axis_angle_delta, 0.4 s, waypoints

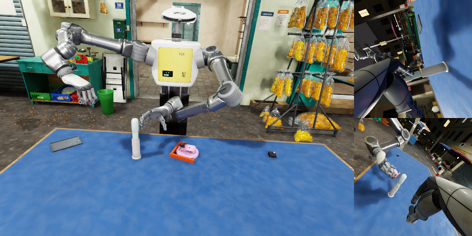R 577 -375 282, 2 9 -100, 31 95 10, 0, tips 18 40 122, 19 62 123, 7 47 80, -11 44 72. L 507 -87 145, 95 4 -31, -9 98 -15, 104, tips 9 10 133, 24 -107 136, 6 -113 135, -11 -113 131. Base. Camera 1391 39 628, -90 -1 -43, -3 100 5

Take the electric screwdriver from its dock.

right position: -3.3 -10.1 -11.8; rotation: -0.22 0.95 0.23 11.1; gripper: 0.0; thumb: -0.1 0.0 0.0; index: 0.0 0.0 0.0; middle: 0.0 -0.1 0.0; ring: 0.0 0.0 0.0
left position: 0.2 -5.4 1.5; rotation: 0.50 -0.55 -0.67 27.5; gripper: 10.3; thumb: 0.0 0.0 0.0; index: 0.0 -0.5 -0.2; middle: 0.0 0.0 0.0; ring: -0.1 0.1 0.0
